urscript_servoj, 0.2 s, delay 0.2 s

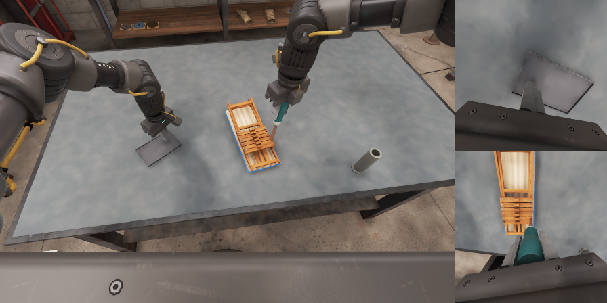R joints 104 17 -119 89 -65 13 -48, 568 -163 196, 2 0 -100, 50 -86 1, 34. L joints 88 15 -136 67 -45 14 -158, 602 240 22, 0 0 -100, -80 60 0, 0. Torso joints 768. Base. Head 0 58. Camera 119 0 689, 53 0 -85, 0 -100 0
servoj([1.8109, 0.2904, -2.0734, 1.5583, -1.1355, 0.2237, -0.8383]) # right
rq_move(175) # right
servoj([1.5290, 0.2592, -2.3673, 1.1686, -0.7925, 0.2472, -2.7533]) # left
rq_move(255) # left
set_torso([0.768])
set_base([0.000, 0.000, 0.0000])
set_head([-0.0017, 1.0125])

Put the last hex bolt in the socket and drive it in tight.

servoj([1.8130, 0.2920, -2.0721, 1.5610, -1.1362, 0.2243, -0.8371]) # right
rq_move(255) # right
servoj([1.5426, 0.2613, -2.3699, 1.1602, -0.7987, 0.2655, -2.7627]) # left
rq_move(227) # left
set_base([0.000, 0.000, -0.0001])
